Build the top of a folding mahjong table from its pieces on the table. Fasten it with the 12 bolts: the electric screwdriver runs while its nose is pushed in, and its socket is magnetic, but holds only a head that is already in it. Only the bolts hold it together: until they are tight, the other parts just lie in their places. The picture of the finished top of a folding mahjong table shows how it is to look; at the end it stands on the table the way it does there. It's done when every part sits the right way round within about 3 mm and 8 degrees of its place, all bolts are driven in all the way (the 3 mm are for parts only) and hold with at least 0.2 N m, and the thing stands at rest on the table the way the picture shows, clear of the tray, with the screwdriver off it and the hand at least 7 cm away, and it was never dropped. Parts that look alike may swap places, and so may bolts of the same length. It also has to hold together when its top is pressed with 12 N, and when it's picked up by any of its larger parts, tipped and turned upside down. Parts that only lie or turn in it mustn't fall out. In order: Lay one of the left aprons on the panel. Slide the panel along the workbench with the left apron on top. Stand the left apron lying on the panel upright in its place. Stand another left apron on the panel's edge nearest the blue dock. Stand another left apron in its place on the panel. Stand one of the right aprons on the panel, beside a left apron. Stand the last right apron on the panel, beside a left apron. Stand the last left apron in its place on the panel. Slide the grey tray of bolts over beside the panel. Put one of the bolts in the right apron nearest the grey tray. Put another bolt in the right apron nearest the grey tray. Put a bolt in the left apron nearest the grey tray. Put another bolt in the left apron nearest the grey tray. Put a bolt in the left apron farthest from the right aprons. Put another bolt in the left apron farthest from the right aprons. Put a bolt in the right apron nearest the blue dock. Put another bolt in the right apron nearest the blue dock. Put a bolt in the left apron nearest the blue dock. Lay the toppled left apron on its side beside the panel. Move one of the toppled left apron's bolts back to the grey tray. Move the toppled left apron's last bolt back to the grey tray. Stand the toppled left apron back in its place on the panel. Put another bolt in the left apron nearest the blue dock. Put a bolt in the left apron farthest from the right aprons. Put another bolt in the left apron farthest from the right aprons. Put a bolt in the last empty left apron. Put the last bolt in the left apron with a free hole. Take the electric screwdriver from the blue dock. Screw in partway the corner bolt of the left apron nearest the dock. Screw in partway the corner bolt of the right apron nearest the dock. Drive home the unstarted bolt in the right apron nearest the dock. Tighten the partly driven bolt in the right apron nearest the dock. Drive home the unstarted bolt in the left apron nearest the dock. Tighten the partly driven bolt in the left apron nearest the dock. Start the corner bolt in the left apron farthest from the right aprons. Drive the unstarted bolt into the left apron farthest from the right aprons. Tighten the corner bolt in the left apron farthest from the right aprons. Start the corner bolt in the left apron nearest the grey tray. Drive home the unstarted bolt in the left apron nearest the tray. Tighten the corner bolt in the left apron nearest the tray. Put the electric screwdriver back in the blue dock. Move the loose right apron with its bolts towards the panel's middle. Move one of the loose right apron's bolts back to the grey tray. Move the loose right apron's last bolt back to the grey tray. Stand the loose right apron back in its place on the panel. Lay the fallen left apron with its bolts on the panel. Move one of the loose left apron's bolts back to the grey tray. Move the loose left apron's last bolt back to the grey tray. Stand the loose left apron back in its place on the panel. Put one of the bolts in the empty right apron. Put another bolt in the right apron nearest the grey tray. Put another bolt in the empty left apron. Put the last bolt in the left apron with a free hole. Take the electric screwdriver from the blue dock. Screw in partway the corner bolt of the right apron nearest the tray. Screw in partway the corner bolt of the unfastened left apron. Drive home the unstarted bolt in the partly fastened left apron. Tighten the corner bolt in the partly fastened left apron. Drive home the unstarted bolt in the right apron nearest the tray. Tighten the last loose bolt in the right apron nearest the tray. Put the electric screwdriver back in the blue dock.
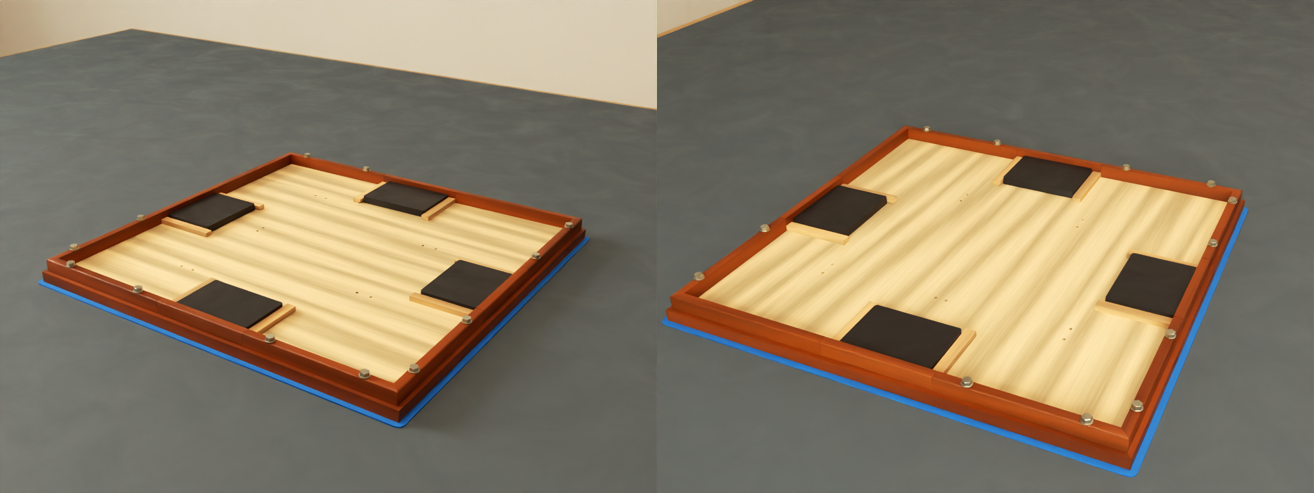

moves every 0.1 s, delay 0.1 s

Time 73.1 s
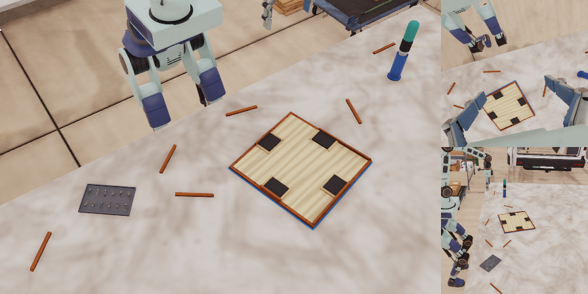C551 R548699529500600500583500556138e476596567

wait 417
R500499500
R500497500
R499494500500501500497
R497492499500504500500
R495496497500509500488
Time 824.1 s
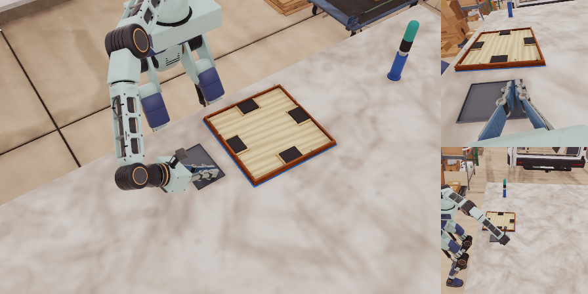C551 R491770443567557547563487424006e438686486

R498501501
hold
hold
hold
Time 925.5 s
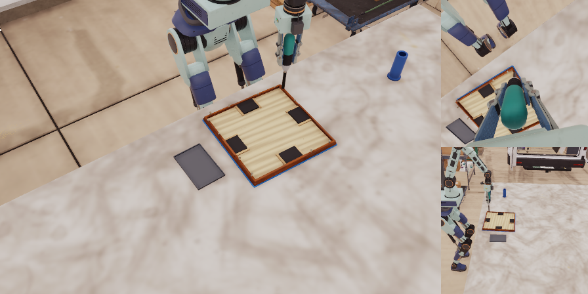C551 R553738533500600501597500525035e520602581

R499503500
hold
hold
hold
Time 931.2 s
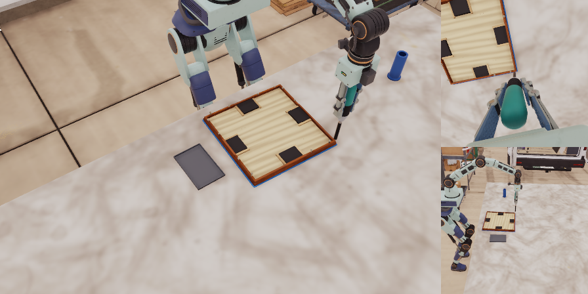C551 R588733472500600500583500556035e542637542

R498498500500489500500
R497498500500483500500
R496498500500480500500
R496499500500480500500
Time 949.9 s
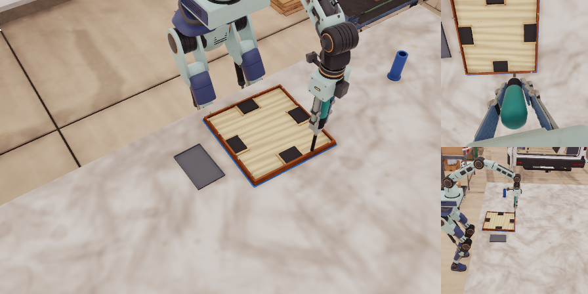C551 R569735462500600500572500569035e532637537

R500499501
hold
hold
hold
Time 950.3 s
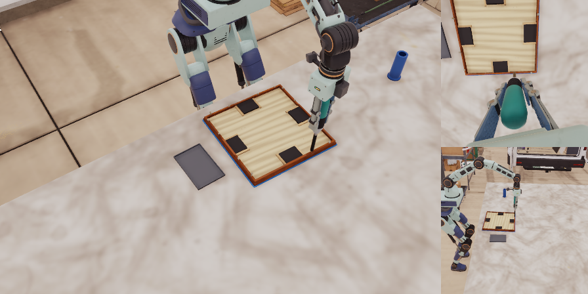C551 R569735462500600500572500569035e532637537

hold
hold
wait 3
R499501500
R499504500
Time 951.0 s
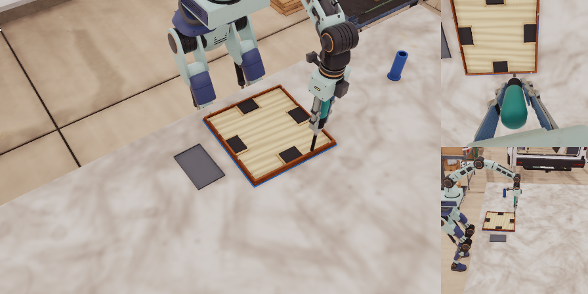C551 R569735462500600500572500569035e532637537

R500505501
R500506501
R500505500
R500505500
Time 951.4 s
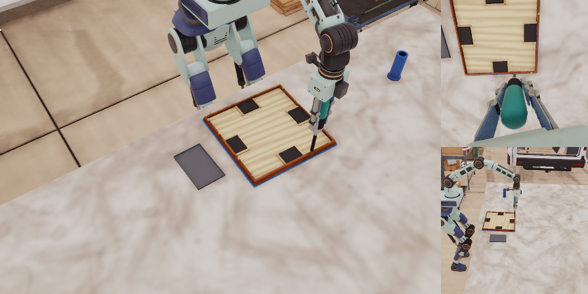C551 R569736462500600500572500569035e533637537

hold
R500505501
hold
hold
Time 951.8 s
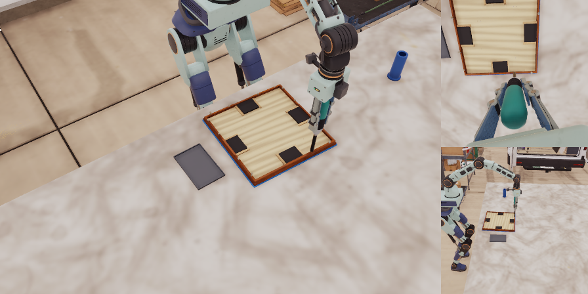C551 R569736462500600500572500569035e533637537

hold
R500505500
hold
hold
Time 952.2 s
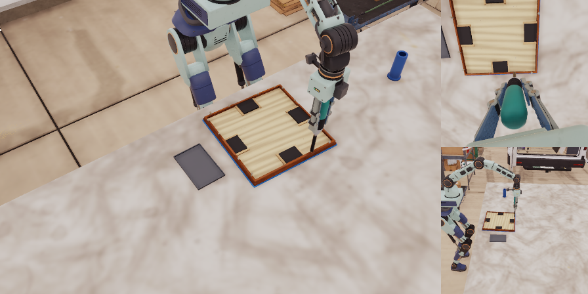C551 R569736462500600500572500569035e533638537

hold
hold
hold
R500505501
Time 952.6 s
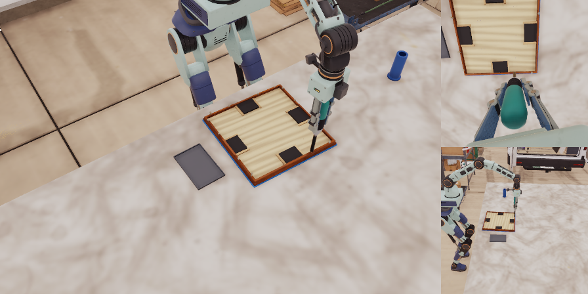C551 R569736462500600500572500569035e533638537

hold
hold
hold
hold
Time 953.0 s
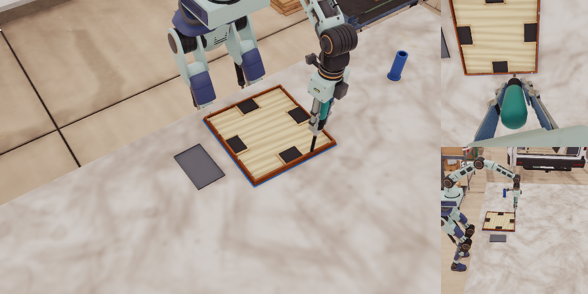C551 R569737462500600500572500569035e533637537

hold
hold
R500505500
hold
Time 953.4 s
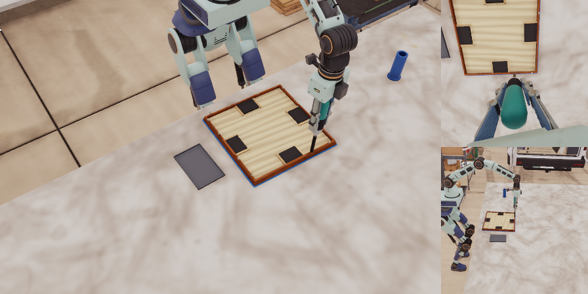C551 R569737462500600500572500569035e533637537

hold
R500505501
hold
hold
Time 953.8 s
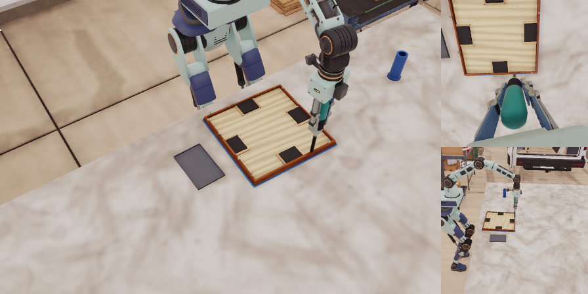C551 R569737462500600500572500569035e533638537

R500505500
hold
hold
hold
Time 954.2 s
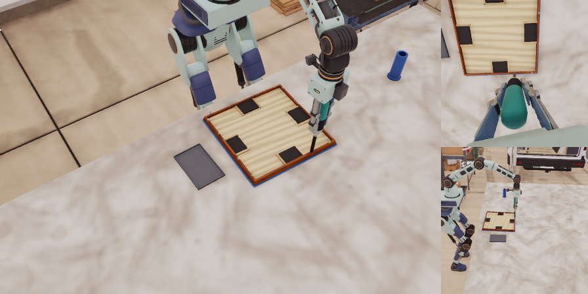C551 R569737462500600500572500569035e533638537

R500505501
hold
hold
R500505500
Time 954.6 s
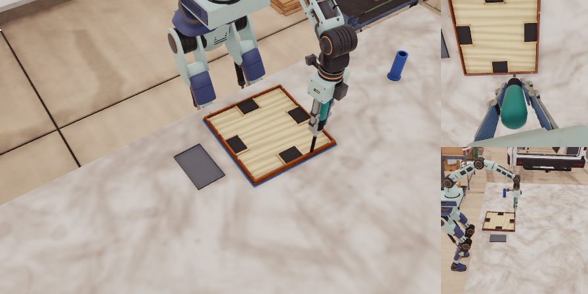C551 R569737462500600500572500569035e533638537

hold
hold
R500505501
hold
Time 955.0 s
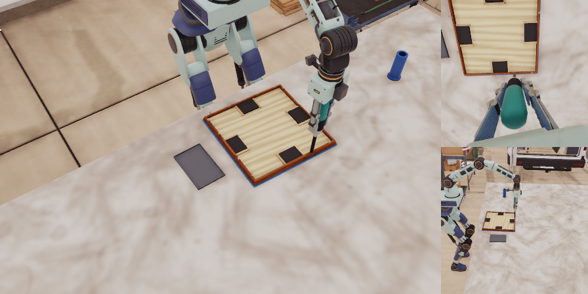C551 R569738462500600500572500569035e533638537

hold
R500505500
hold
hold
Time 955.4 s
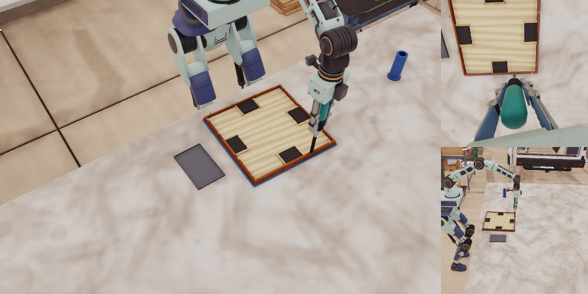C551 R569738462500600500572500569035e533638537

hold
hold
hold
hold
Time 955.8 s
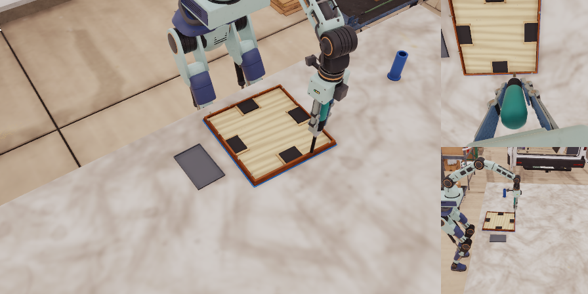C551 R569738462500600500572500570035e533638537

R500492501
R500470501
R499463501
R499475500
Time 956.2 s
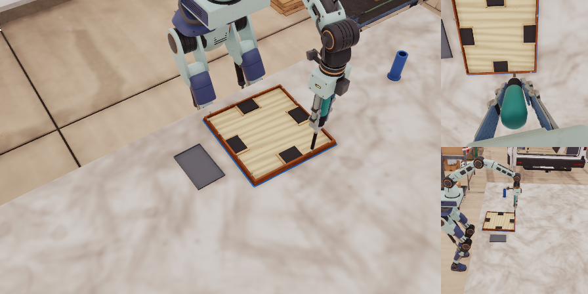C551 R569728462500600500572500569035e532635539

R500494500
hold
hold
hold
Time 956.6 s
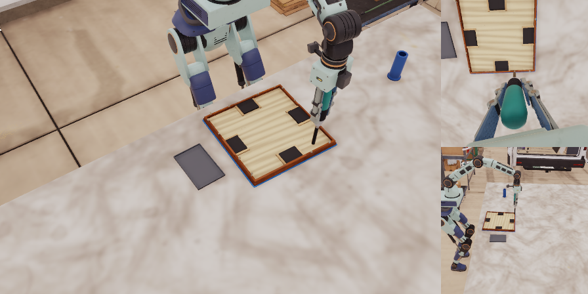C551 R569727462500600500572500569035e532634539

hold
hold
hold
hold
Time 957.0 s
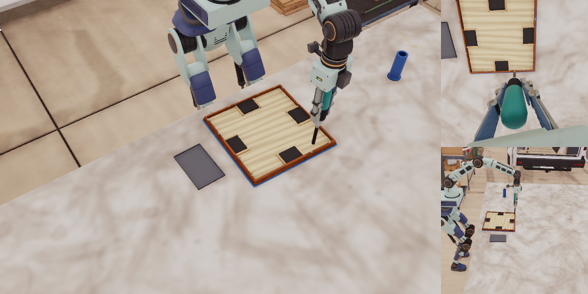C551 R569727462500600500572500569035e532634539

R504500502500499500500
R509501505500496500500
R517503510500492500500
R523505514500489500500
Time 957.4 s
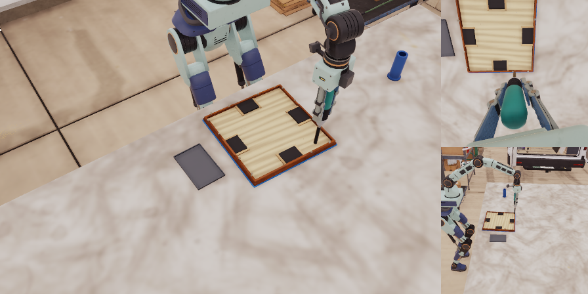C551 R573728465500600500568500574035e533634540

R526507515500488500500
R526508514500488500500
R519508511500491500500
R511507507500495500500
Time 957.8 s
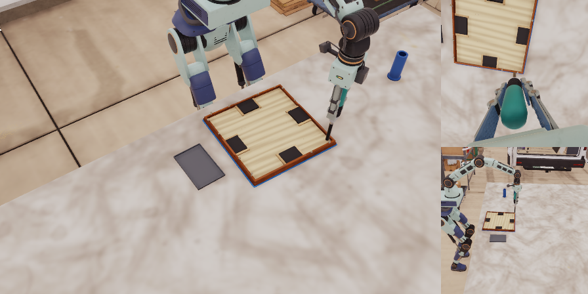C551 R582731470499600500555500583035e537635541

R504505503
R501503501
R500501500
hold
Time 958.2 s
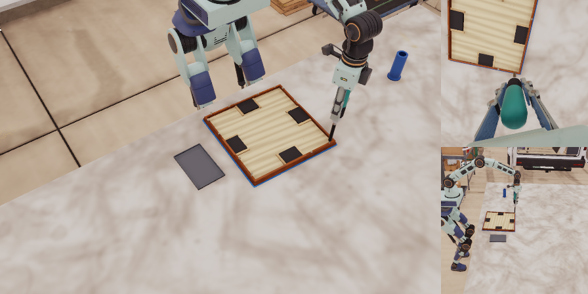C551 R584734471499600500553500585035e538636541

hold
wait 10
R499502500
R499506500
R500506500
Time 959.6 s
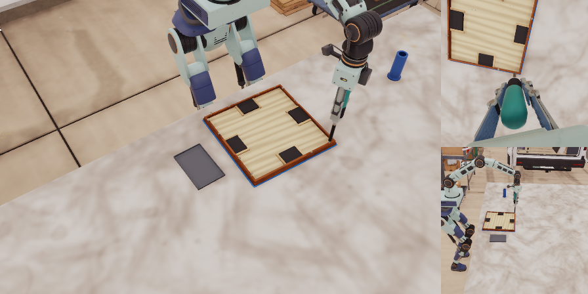C551 R584735471499600500553500585035e538637541

R500504500
R500506500
R500506500
hold
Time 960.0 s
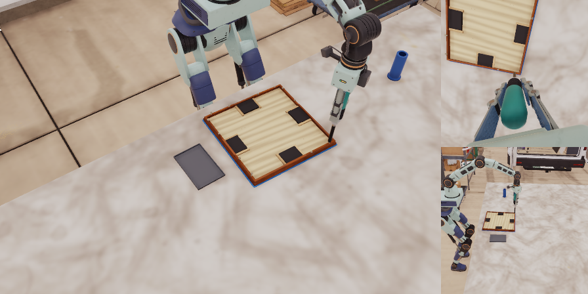C551 R584736471500600500553500585035e538637540

R500506501
R500504501
hold
R500505500
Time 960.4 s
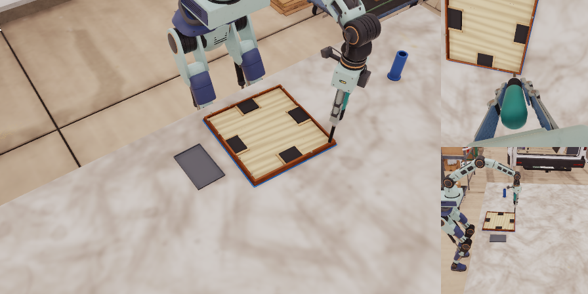C551 R584736471500600500553500585035e538637540

hold
hold
R500505501
hold
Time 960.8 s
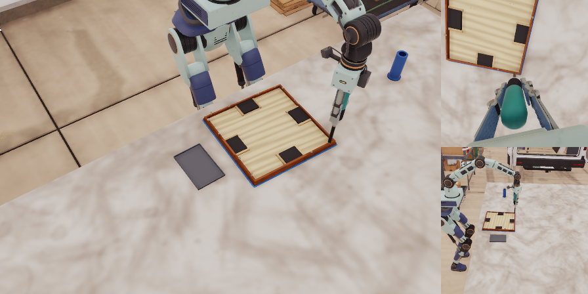C551 R584736471500600500553500585035e539637540

hold
R500505500
hold
hold
